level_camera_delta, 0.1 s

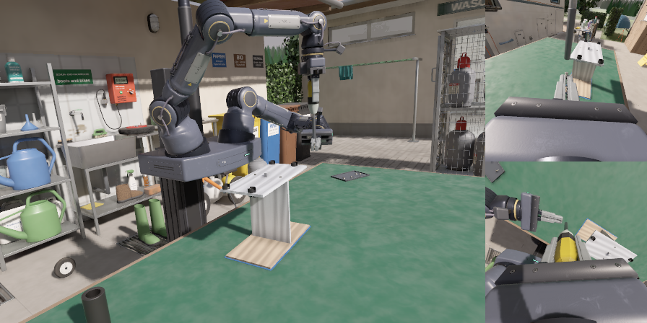R 228 46 1046, 0 100 0, 5 0 -100, 33. L 234 215 1072, -29 20 -93, -95 0 30, 2. Base. Camera 436, -2 23 97, 100 7 0

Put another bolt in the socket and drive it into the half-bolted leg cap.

R500506500500500500467 L498495494499500500498 B500500500
